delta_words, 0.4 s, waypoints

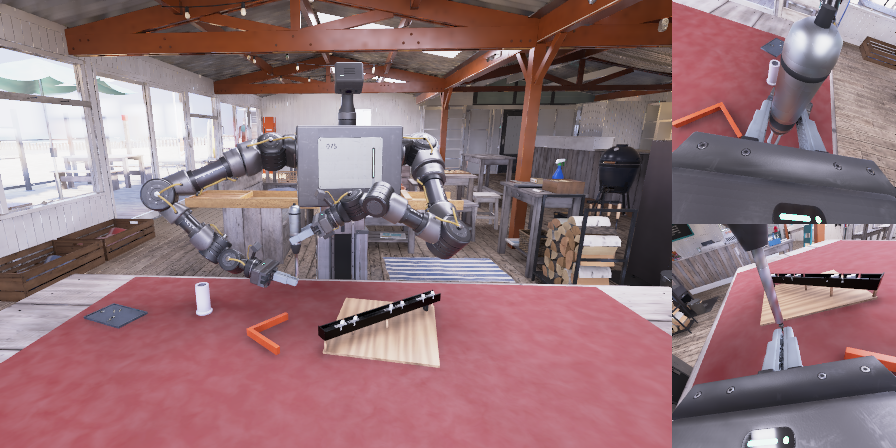R -133 446 1069, 95 23 -23, -23 0 -97, 2. L -124 306 1066, -88 48 -2, -2 0 100, 35. Base. Camera 527, 0 24 97, 100 0 0

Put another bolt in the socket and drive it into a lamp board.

R right 1 up 6 open 3 L up 1 tipaway 0 close 35 B500500500
